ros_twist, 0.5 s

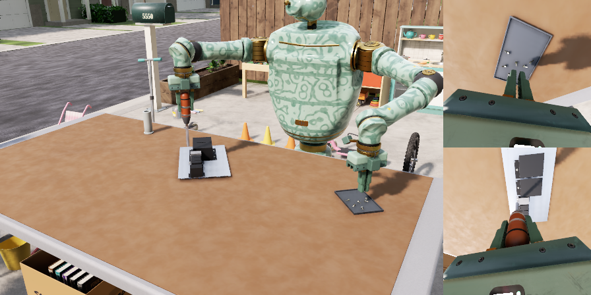R 577 -292 236, 1 1 -100, -71 70 0, 35. L 549 371 61, -1 -1 -100, -76 65 0, 6. Base. Camera 1736 634 662, -77 -51 -37, -54 84 -3

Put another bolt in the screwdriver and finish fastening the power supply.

right_twist: {linear: {x: 0.000, y: 0.000, z: 0.000}, angular: {x: 0.00, y: 0.00, z: 0.00}}
right_gripper: {position: 0.000}
left_twist: {linear: {x: 0.007, y: 0.007, z: -0.047}, angular: {x: 0.00, y: 0.00, z: 0.33}}
left_gripper: {position: 0.008}
cmd_vel: {linear: {x: 0.000, y: 0.000}, angular: {z: 0.000}}
